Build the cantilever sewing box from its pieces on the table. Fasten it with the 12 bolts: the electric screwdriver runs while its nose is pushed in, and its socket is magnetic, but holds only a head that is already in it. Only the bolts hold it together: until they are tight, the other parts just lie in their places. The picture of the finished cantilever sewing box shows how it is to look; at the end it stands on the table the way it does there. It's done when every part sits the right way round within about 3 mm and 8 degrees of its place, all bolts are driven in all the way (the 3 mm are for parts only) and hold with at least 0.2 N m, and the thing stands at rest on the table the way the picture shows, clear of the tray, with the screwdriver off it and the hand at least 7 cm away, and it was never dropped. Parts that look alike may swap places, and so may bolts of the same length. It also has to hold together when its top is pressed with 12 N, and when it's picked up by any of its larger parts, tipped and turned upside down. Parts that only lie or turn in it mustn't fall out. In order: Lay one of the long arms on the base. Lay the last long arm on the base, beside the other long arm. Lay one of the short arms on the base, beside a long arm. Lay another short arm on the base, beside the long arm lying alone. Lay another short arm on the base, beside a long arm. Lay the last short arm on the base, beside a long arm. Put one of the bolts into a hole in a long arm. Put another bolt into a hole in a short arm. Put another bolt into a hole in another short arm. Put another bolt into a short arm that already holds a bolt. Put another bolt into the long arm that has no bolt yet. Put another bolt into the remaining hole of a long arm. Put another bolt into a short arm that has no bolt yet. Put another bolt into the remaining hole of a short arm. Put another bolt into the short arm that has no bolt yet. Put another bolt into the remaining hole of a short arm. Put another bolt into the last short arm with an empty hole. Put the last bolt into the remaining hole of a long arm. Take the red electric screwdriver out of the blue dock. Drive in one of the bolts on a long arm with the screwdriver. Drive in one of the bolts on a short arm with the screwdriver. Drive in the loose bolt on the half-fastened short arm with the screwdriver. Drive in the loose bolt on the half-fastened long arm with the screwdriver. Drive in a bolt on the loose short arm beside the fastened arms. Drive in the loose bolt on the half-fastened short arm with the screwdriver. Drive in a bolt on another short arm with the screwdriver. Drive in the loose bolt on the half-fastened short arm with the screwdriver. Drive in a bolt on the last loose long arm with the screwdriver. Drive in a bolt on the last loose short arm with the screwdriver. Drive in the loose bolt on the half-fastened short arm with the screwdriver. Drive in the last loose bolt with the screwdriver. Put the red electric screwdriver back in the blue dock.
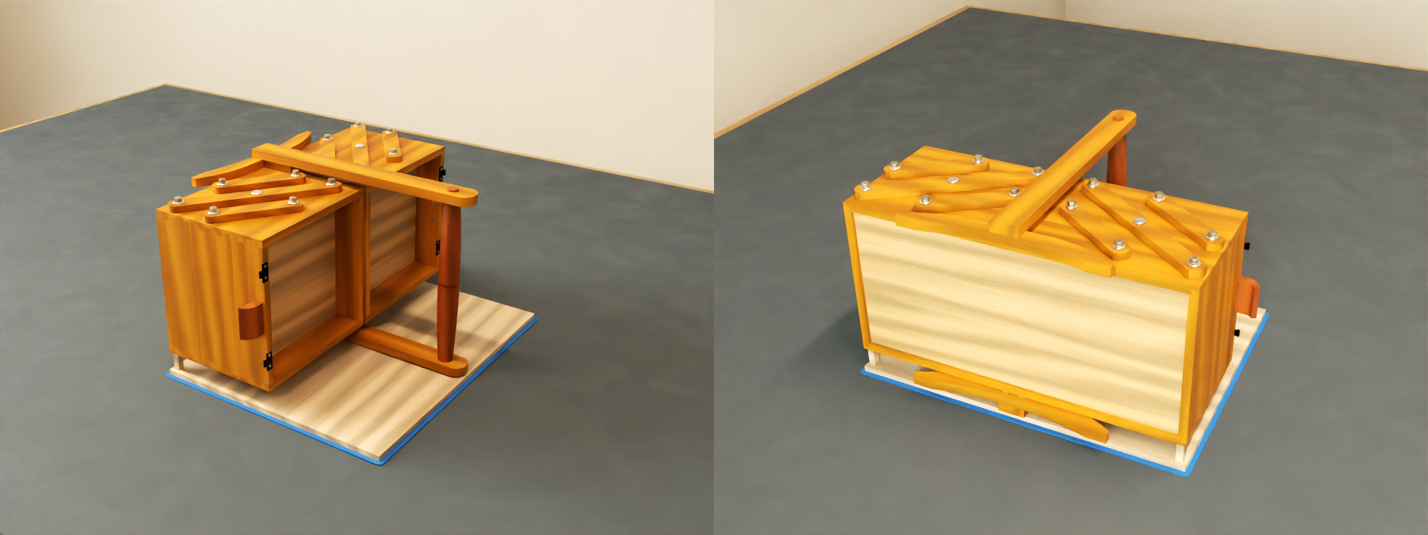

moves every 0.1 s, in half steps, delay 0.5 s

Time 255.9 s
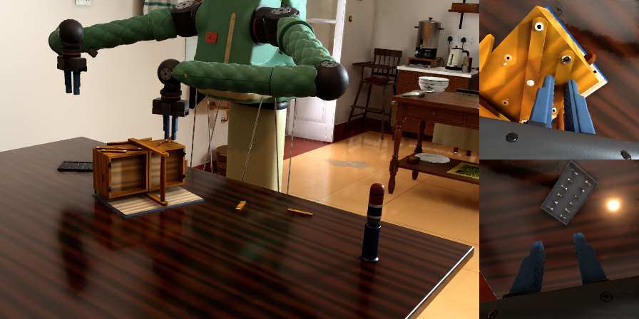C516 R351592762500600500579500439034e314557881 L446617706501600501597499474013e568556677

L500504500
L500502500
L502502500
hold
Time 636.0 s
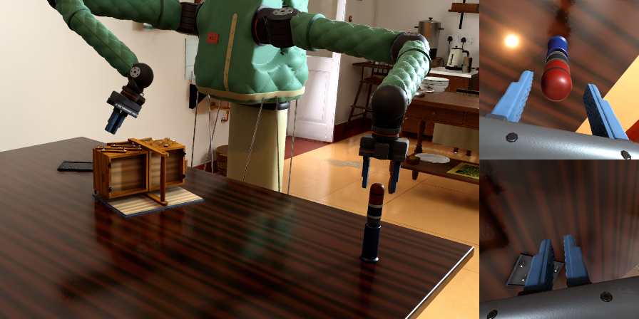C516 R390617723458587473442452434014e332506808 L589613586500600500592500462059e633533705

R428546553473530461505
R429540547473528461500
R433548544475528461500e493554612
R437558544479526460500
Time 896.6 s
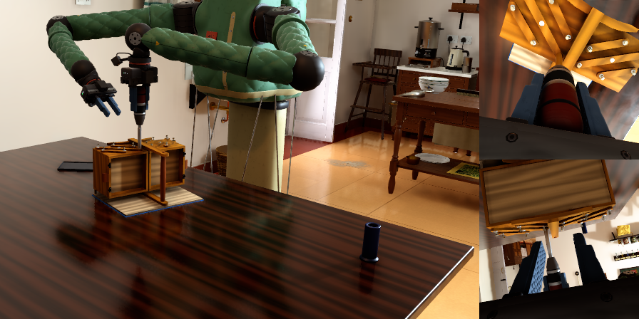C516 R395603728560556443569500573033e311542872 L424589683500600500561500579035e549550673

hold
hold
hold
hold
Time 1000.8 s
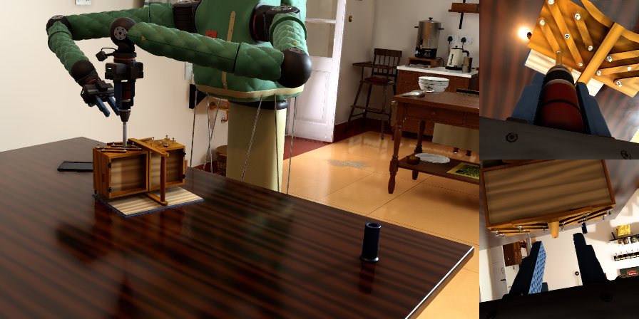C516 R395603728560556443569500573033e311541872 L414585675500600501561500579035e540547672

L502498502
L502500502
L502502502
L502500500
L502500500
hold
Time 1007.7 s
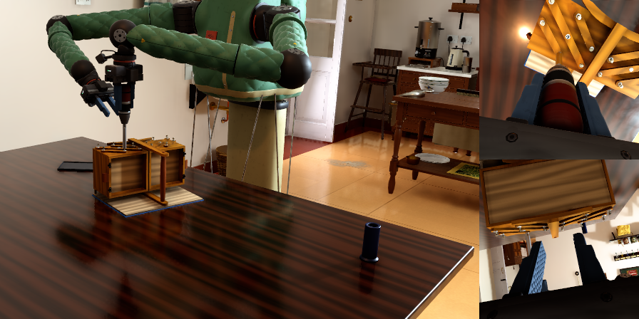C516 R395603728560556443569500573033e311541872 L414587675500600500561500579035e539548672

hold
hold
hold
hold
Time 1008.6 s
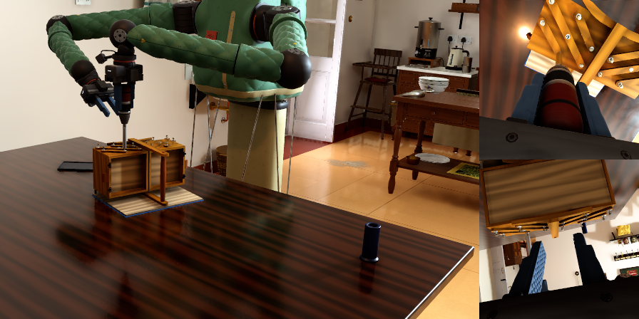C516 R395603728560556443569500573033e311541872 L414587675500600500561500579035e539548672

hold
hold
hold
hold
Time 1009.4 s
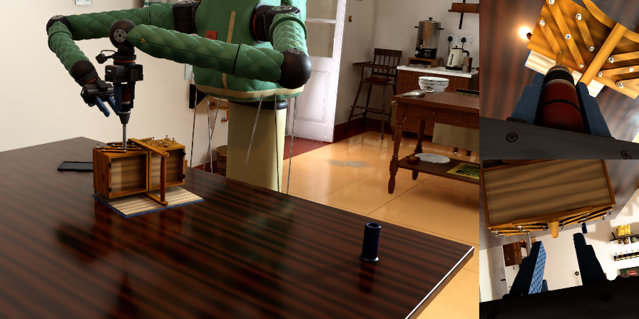C516 R395603728560556443569500573033e311541872 L414587675500600500561500579035e539548672

hold
hold
hold
hold
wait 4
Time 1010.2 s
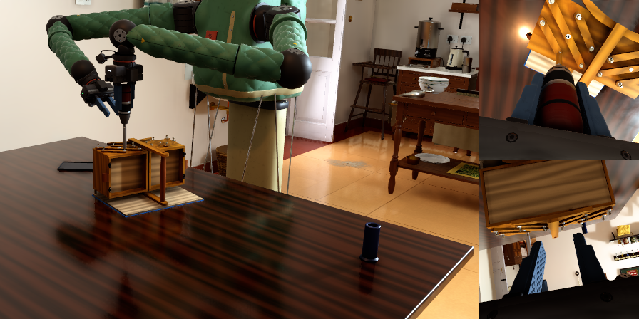C516 R395603728560556443569500573033e311541872 L414587675500600500561500579035e539548672

hold
hold
hold
hold
hold
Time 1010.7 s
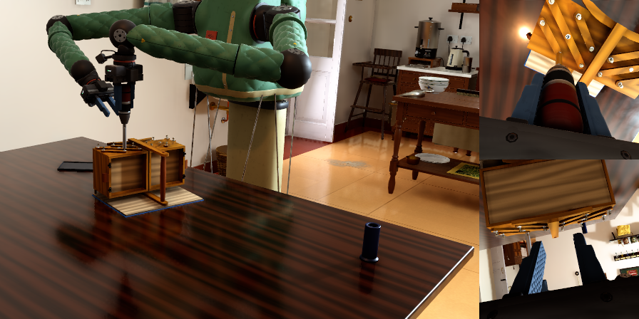C516 R395603728560556443569500573033e311541872 L414587675500600500561500579035e539548672

hold
hold
hold
hold
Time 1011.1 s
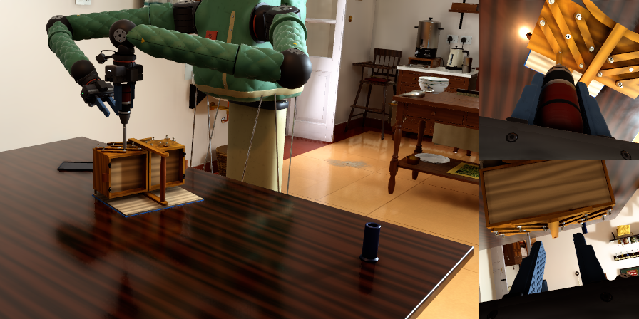C516 R395603728560556443569500573033e311541872 L414587675500600500561500579035e539548672

hold
hold
hold
hold
hold
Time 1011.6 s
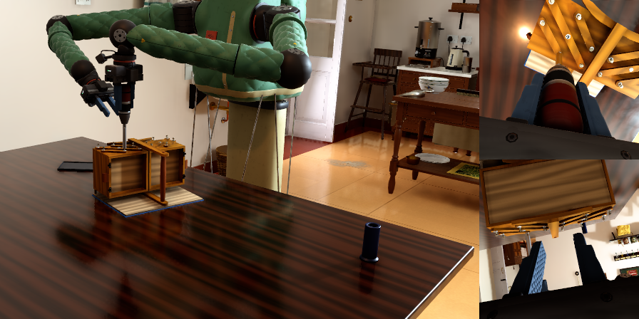C516 R395603728560556443569500573033e311541872 L414587675500600500561500579035e539548672

hold
hold
hold
hold
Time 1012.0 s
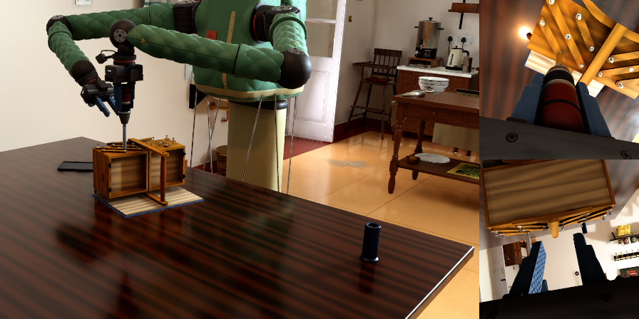C516 R395603728560556443569500573033e311541872 L414587675500600500561500579035e539548672

hold
hold
hold
hold
hold
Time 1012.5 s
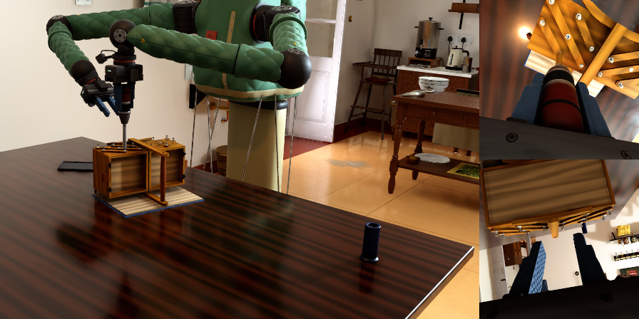C516 R395603728560556443569500573033e311541872 L414587675500600500561500579035e539548672

hold
hold
hold
hold
hold
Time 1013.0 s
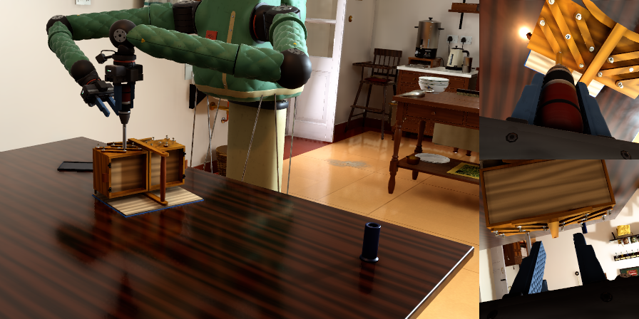C516 R395603728560556443569500573033e311541872 L414587675500600500561500579035e539548672

hold
hold
hold
hold
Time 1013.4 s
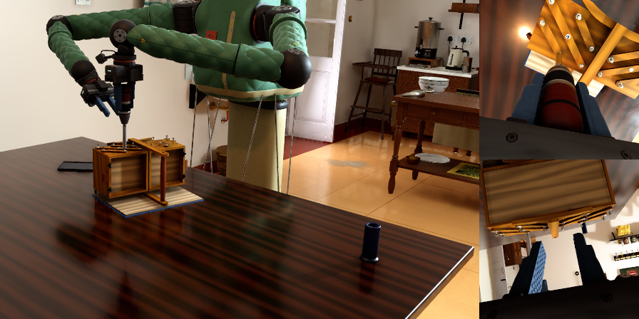C516 R395603728560556443569500573033e311541872 L414587675500600500561500579035e539548672

hold
hold
hold
hold
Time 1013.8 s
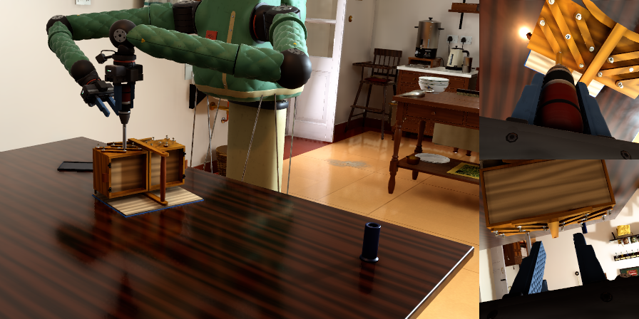C516 R395603728560556443569500573033e311541872 L414587675500600500561500579035e539548672

hold
hold
hold
hold
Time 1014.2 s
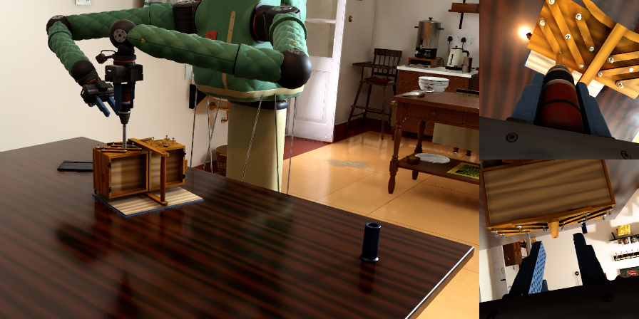C516 R395603728560556443569500573033e311541872 L414587675500600500561500579035e539548672

hold
hold
hold
hold
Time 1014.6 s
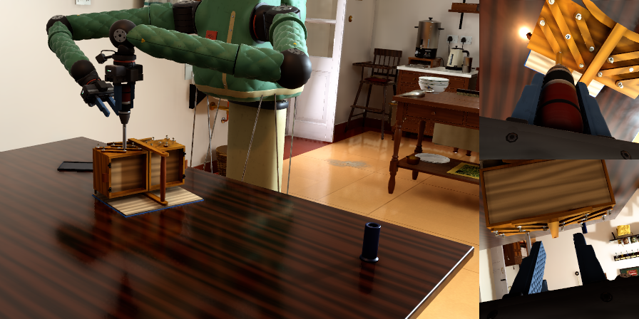C516 R395603728560556443569500573033e311541872 L414587675500600500561500579035e539548672

hold
hold
hold
hold
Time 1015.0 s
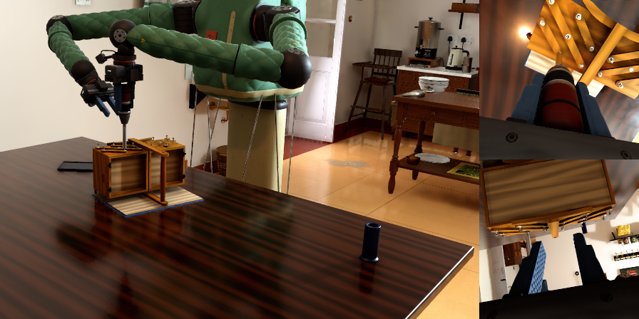C516 R395603728560556443569500573033e311541872 L414587675500600500561500579035e539548672

hold
hold
hold
hold
hold
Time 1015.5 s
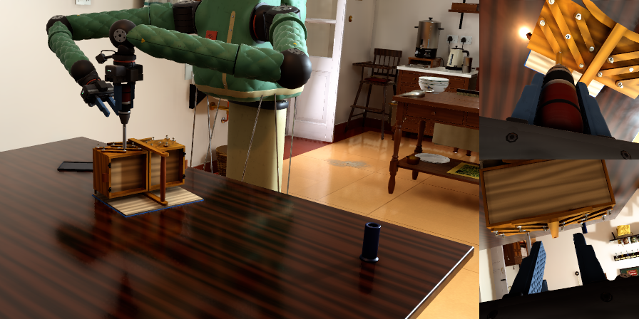C516 R395603728560556443569500573033e311541872 L414587675500600500561500579035e539548672

hold
hold
hold
hold
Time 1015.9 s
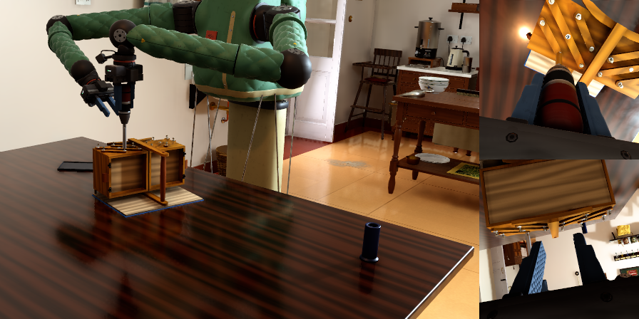C516 R395603728560556443569500573033e311541872 L414587675500600500561500579035e539548672

hold
hold
hold
hold
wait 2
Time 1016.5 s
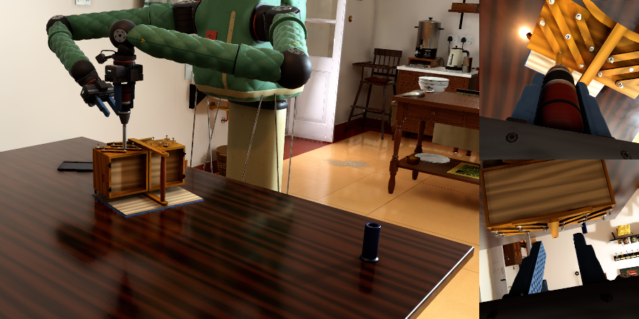C516 R395603728560556443569500573033e311541872 L414587675500600500561500579035e539548672

hold
hold
hold
hold
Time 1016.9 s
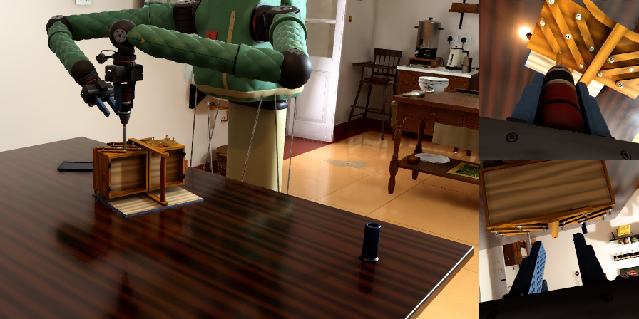C516 R395603728560556443569500573033e311541872 L414587675500600500561500579035e539548672

hold
hold
hold
hold
hold
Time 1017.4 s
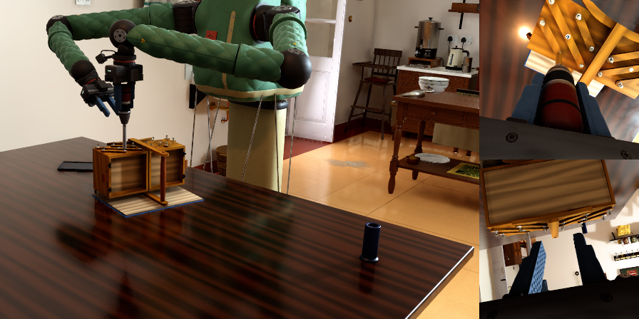C516 R395603728560556443569500573033e311541872 L414587675500600500561500579035e539548672

hold
hold
hold
hold
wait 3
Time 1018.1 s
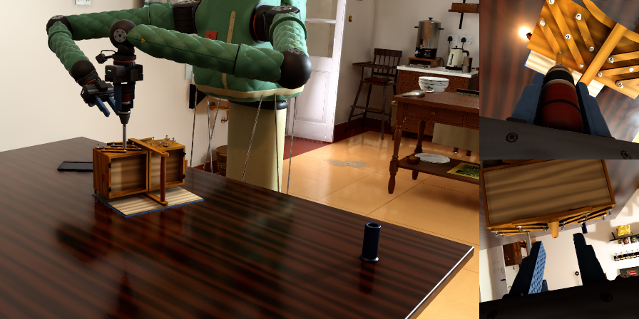C516 R395603728560556443569500573033e311541872 L414587675500600500561500579035e539548672

hold
hold
hold
hold
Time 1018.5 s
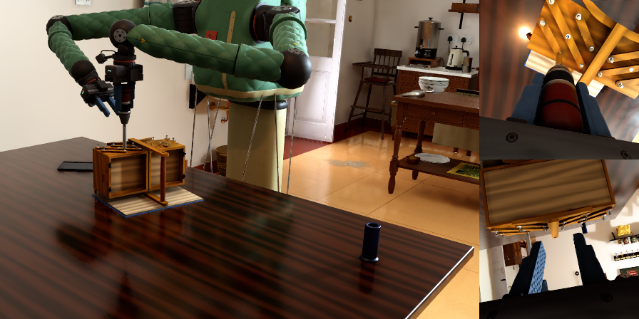C516 R395603728560556443569500573033e311541872 L414587675500600500561500579035e539548672

L504502502
hold
L502504500
hold
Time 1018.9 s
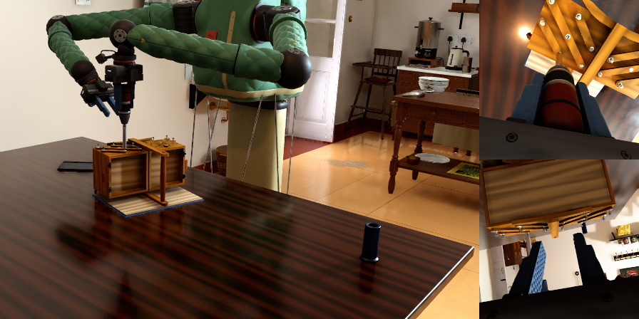C516 R395603728560556443569500573033e311541872 L414587675500600500561500579035e539548672

L502504500
L504504500
L506504499
L506504501
hold
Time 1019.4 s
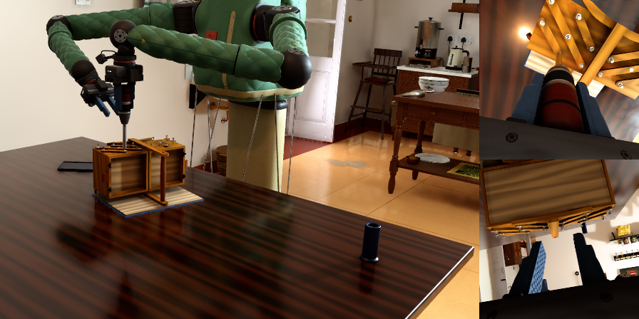C516 R395603728560556443569500573033e311541872 L414587675500600500561500579035e540548673

L504504503
hold
L502504502
hold
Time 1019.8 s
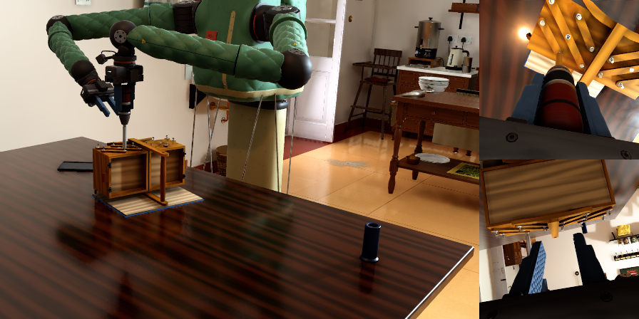C516 R395603728560556443569500573033e311541872 L414587675499600501561500579035e540549673

hold
hold
hold
hold
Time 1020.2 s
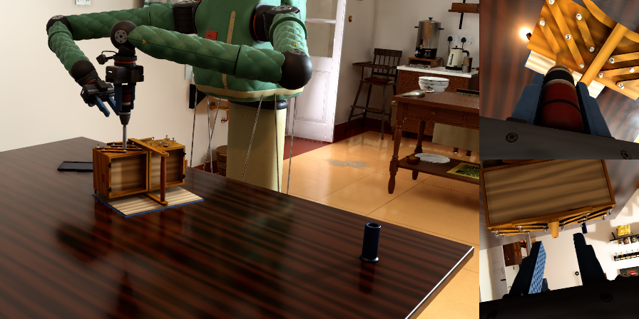C516 R395603728560556443569500573033e311541872 L414587675499600500561501579035e540549673

L504504500
hold
L504504502
hold
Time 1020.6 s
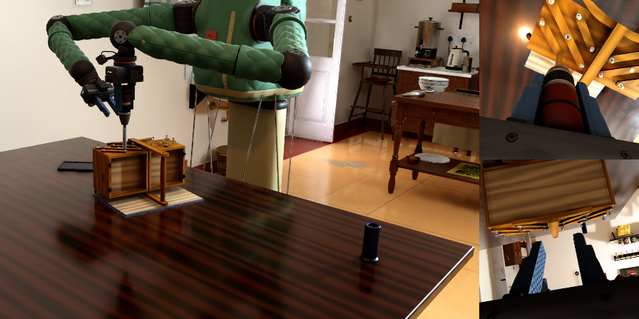C516 R395603728560556443569500573033e311541872 L414588675499600500561500579035e540549673

hold
hold
hold
hold
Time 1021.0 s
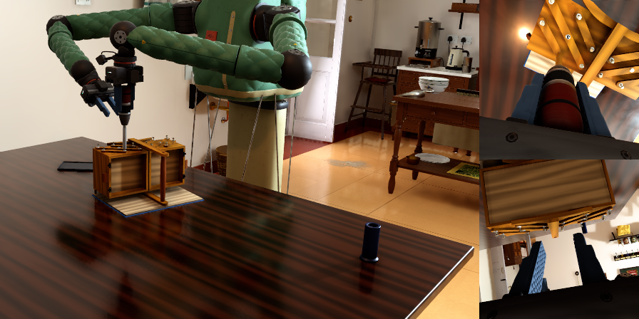C516 R395603728560556443569500573033e311541872 L414588675499600501561500579035e540549673

hold
hold
L504504502
hold
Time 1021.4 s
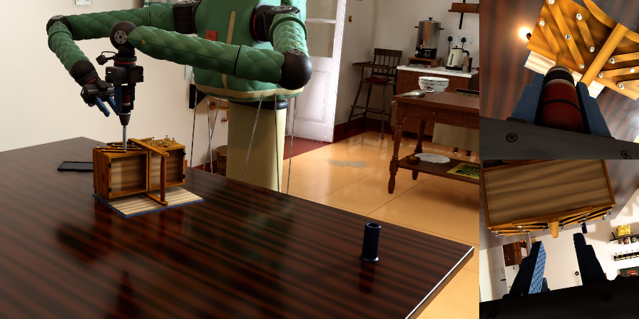C516 R395603728560556443569500573033e311541872 L414588675499600500561500579035e540549673

hold
L502504502
hold
hold
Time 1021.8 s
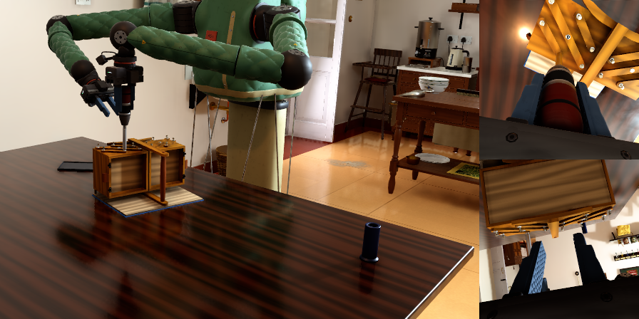C516 R395603728560556443569500573033e311541872 L414588675499600500561500579035e540549673

hold
hold
hold
hold
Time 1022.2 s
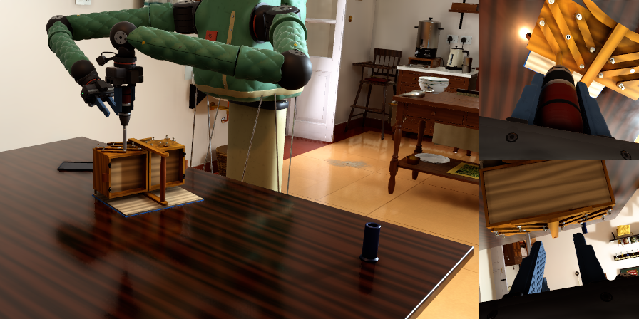C516 R395603728560556443569500573033e311541872 L414588675499600500561500579035e540549673

L504504502
hold
hold
L502504502
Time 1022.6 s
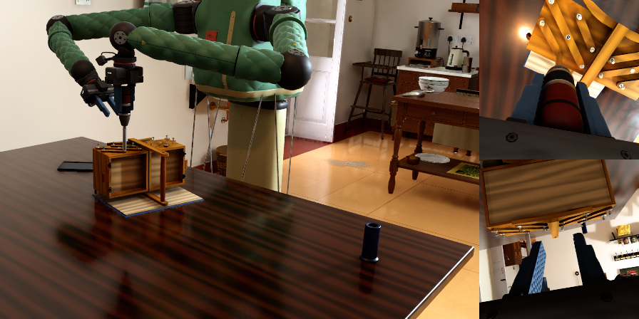C516 R395603728560556443569500573033e311541872 L414588675499600500561500579035e540549673

hold
hold
hold
L504504502
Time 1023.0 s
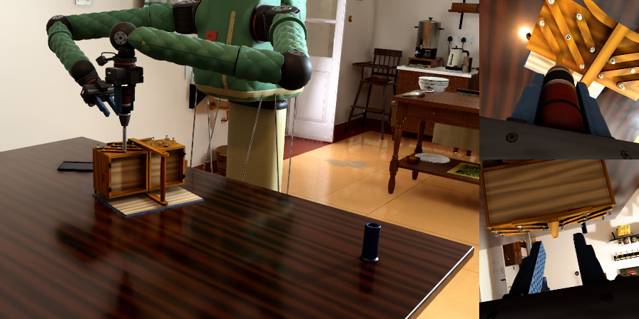C516 R395603728560556443569500573033e311541872 L414588675499600500561500579035e540549673

hold
hold
L502504502
hold
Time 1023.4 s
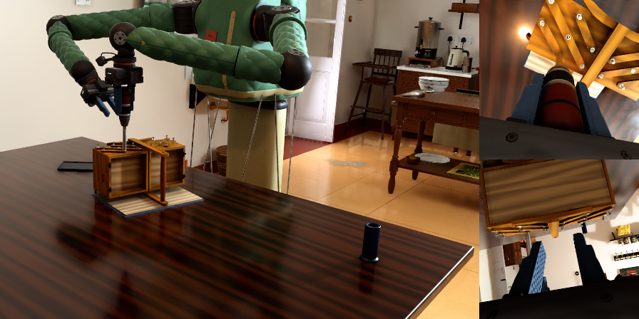C516 R395603728560556443569500573033e311541872 L414589675500600500561500579035e540549673

L502504502
hold
hold
hold
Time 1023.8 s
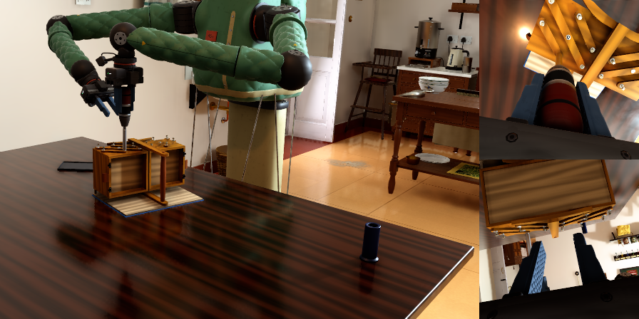C516 R395603728560556443569500573033e311541872 L414589675499600500561500580035e540549673

hold
hold
hold
hold
hold
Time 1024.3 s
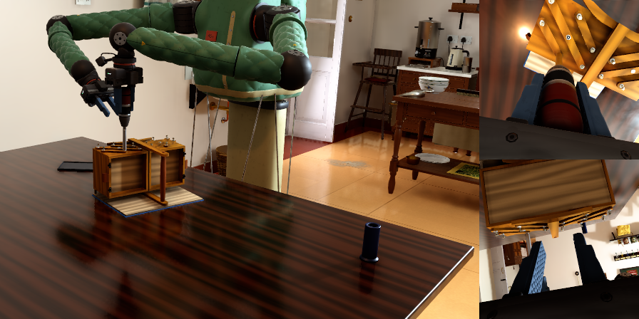C516 R395603728560556443569500573033e311541872 L414589675500600500561500579035e540549673

hold
hold
hold
hold
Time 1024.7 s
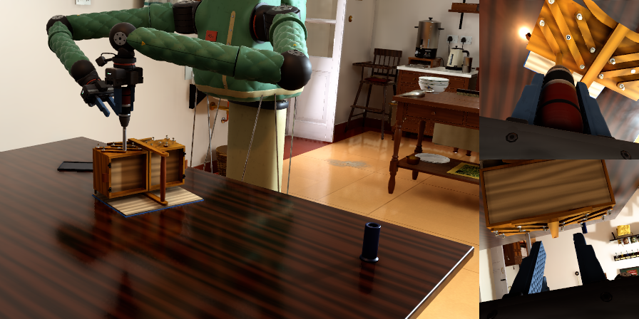C516 R395603728560556443569500573033e311541872 L414589675500600500561500579035e540549673

hold
hold
hold
hold
hold
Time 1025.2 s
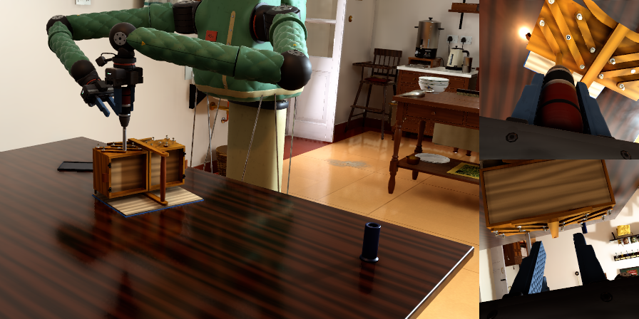C516 R395603728560556443569500573033e311541872 L414589675500600500561500579035e540549673

hold
hold
hold
hold
hold
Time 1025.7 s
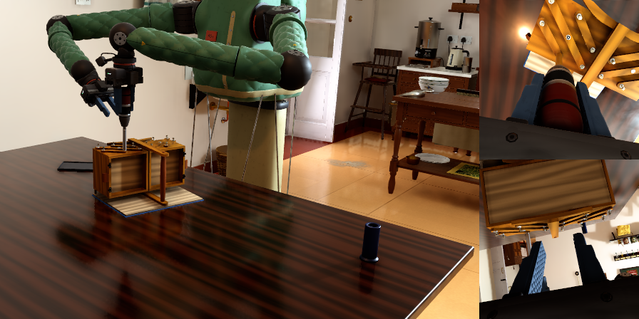C516 R395603728560556443569500573033e311541872 L414589675500600500561500579035e540549673

hold
hold
hold
hold
hold
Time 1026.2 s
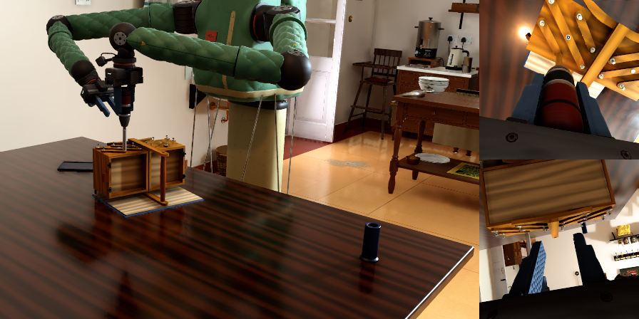C516 R395603728560556443569500573033e311541872 L414589675500600500561500579035e540549673

hold
hold
hold
hold
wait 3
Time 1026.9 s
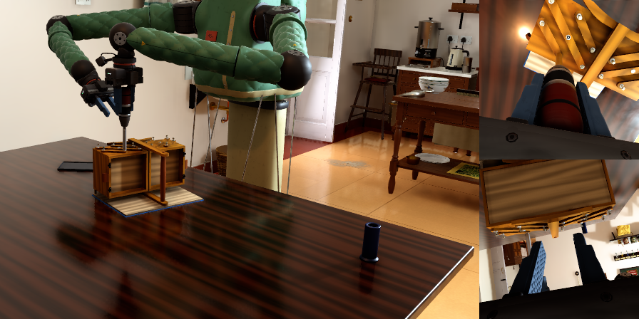C516 R395603728560556443569500573033e311541872 L414589675500600500561500579035e540549673

hold
hold
hold
hold
hold
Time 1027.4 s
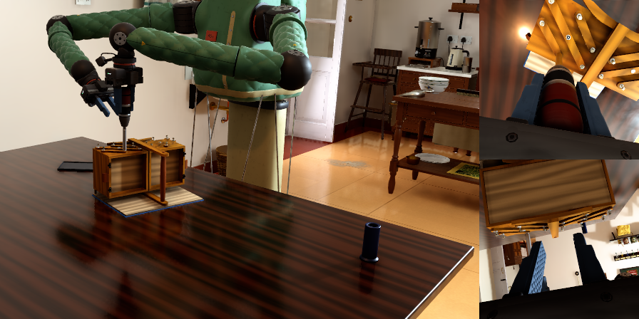C516 R395603728560556443569500573033e311541872 L414589675500600500561500579035e540549673

hold
hold
hold
hold
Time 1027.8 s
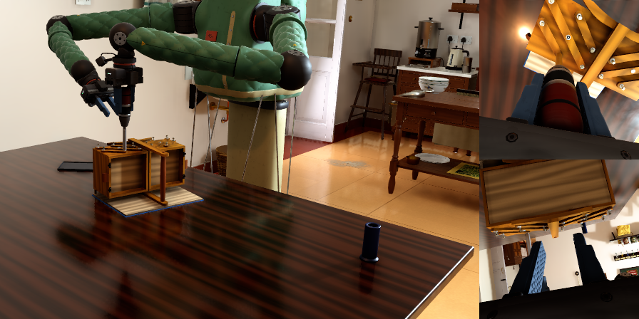C516 R395603728560556443569500573033e311541872 L414589675500600500561500579035e540549673

hold
hold
hold
hold
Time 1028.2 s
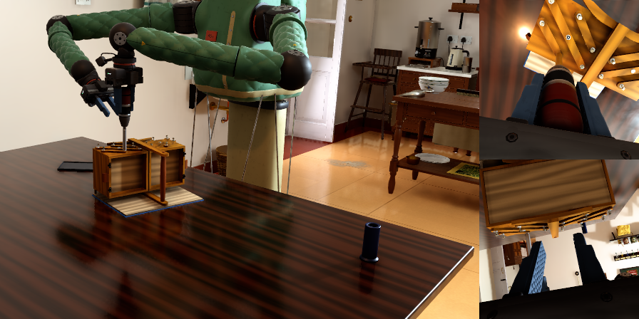C516 R395603728560556443569500573033e311541872 L414589675500600500561500579035e540549673

hold
hold
hold
hold
hold
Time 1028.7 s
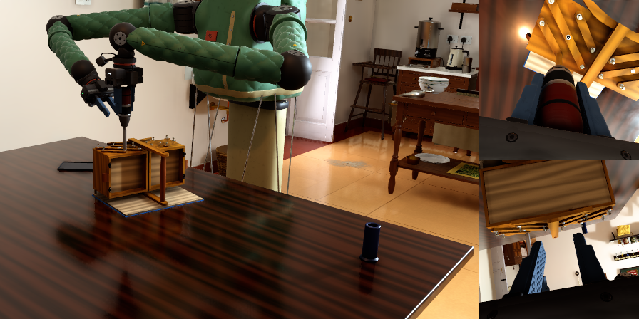C516 R395603728560556443569500573033e311541872 L414589675500600500561500579035e540549673

hold
hold
hold
hold
